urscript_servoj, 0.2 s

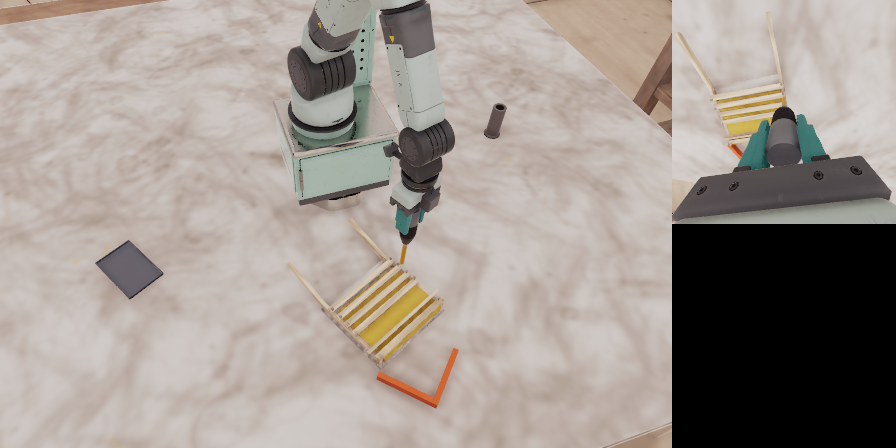R joints -15 22 1 132 -1 27 -10, 332 60 210, -1 -1 -100, -44 90 0, 36. Camera 901 -280 1010, -59 19 -78, 30 95 0
servoj([-0.2532, 0.3760, 0.0132, 2.3007, -0.0148, 0.4796, -0.1728])
rq_move(157)

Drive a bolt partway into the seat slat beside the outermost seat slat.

servoj([-0.2529, 0.3734, 0.0135, 2.3001, -0.0147, 0.4827, -0.1729])
rq_move(254)
